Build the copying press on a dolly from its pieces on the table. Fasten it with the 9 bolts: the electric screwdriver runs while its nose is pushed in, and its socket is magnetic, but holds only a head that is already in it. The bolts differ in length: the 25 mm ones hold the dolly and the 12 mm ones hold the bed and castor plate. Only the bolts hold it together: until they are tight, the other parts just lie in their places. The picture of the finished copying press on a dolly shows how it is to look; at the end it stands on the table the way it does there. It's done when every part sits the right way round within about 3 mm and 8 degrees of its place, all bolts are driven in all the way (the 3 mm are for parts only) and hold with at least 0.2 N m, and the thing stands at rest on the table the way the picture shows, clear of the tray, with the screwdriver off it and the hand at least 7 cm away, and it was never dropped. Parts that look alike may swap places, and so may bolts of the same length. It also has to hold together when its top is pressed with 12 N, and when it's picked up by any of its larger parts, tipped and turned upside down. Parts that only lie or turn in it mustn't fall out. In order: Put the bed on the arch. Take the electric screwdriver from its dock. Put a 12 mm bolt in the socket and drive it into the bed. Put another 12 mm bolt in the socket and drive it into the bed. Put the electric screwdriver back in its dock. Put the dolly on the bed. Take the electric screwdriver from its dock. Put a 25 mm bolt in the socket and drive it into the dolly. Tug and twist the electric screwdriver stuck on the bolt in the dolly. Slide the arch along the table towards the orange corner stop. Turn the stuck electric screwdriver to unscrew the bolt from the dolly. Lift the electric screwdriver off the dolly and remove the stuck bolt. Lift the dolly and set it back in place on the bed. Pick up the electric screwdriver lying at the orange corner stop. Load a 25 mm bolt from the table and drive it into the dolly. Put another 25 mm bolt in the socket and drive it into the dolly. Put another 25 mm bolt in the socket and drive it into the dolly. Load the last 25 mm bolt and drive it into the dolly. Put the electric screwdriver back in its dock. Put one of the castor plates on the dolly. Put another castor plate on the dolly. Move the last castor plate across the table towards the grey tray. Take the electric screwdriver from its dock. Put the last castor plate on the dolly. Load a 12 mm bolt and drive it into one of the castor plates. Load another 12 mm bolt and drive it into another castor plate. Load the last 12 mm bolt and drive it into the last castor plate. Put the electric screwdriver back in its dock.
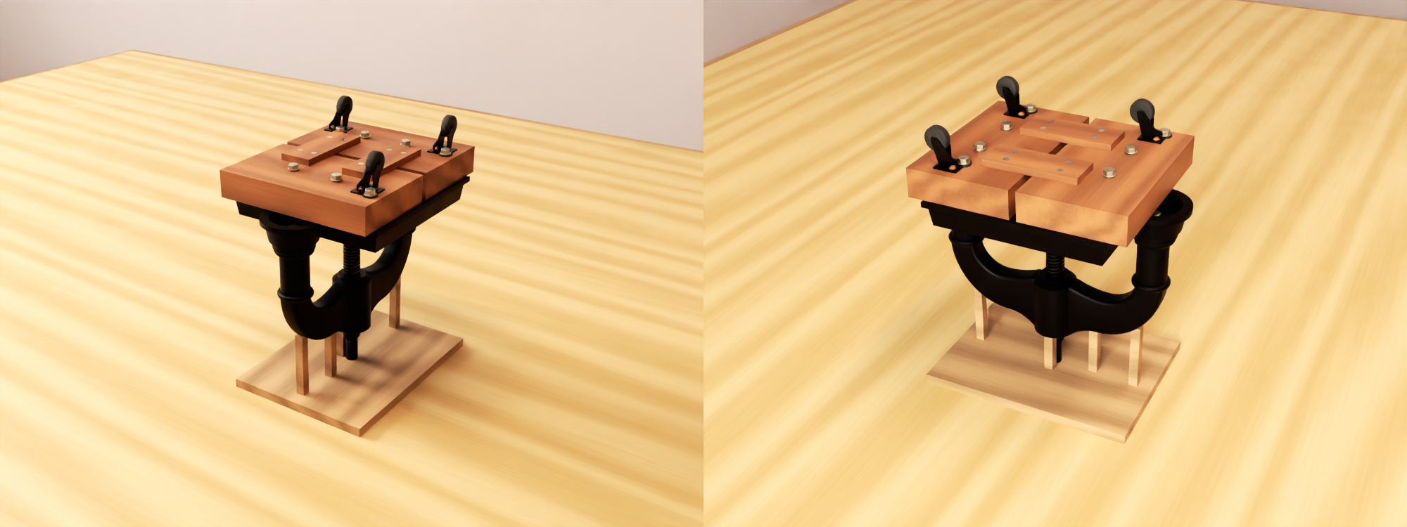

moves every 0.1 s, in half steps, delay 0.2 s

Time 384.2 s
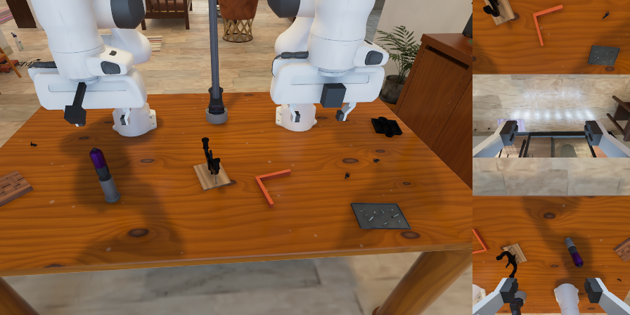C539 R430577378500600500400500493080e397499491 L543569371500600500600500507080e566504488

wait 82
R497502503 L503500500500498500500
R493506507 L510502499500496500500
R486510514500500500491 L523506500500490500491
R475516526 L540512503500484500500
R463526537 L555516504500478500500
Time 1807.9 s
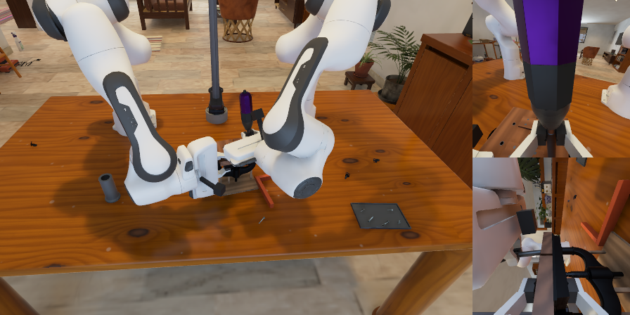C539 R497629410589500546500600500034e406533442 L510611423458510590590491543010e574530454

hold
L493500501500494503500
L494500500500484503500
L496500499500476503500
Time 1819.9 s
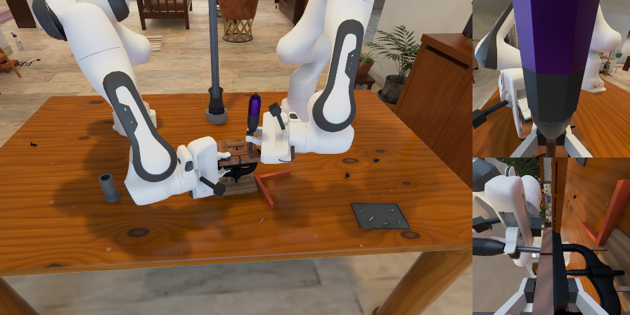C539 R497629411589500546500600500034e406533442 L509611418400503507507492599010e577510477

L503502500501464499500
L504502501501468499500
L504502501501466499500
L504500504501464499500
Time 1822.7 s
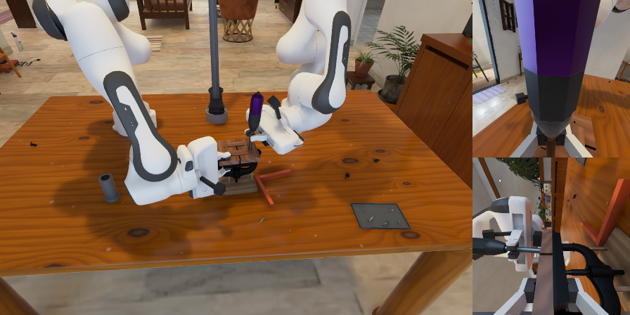C539 R497629411588500547500600500034e407533442 L511611417412503453453492588011e569502493

hold
hold
hold
hold
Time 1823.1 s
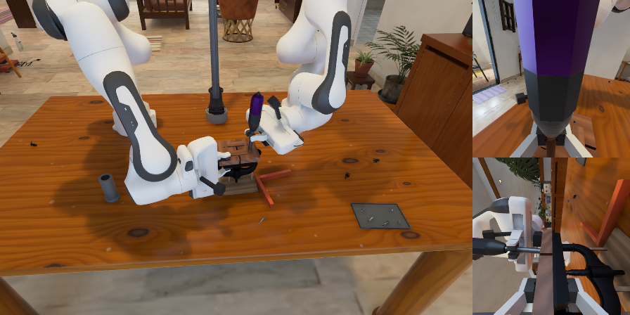C539 R497629411589500546500600500034e407533442 L511611417412503453453492588010e569502493

hold
hold
hold
hold
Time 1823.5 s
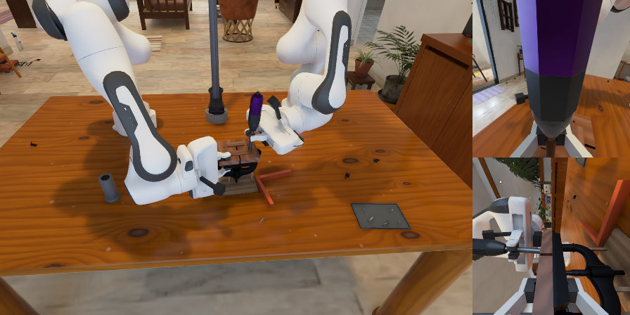C539 R497629411589500546499600500034e406532442 L511611417411503455455492589011e569502493

hold
hold
hold
hold
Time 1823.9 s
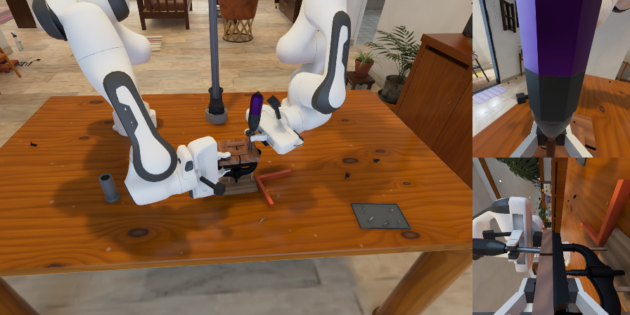C539 R497629411589500546500600500034e407533442 L511611417411503454454492588011e569502493

hold
hold
hold
hold
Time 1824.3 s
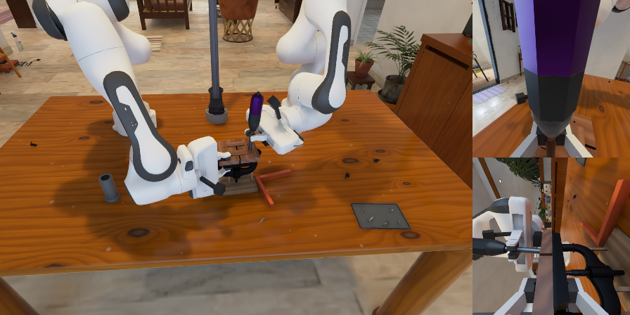C539 R497629411589500546499600500034e407533442 L511611417412503453453492588010e569502493

hold
hold
hold
L503502506503500500519
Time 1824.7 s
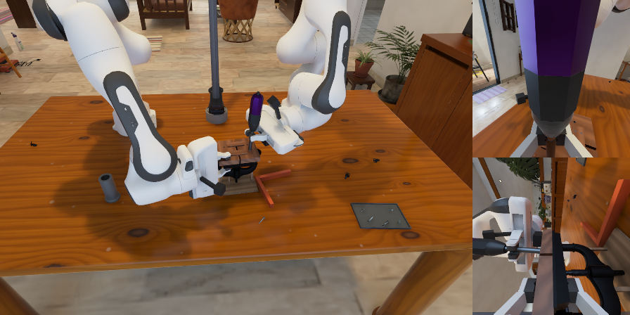C539 R497629411589500546500600500034e407533442 L511611417412503453453492588010e569502493

hold
hold
hold
hold
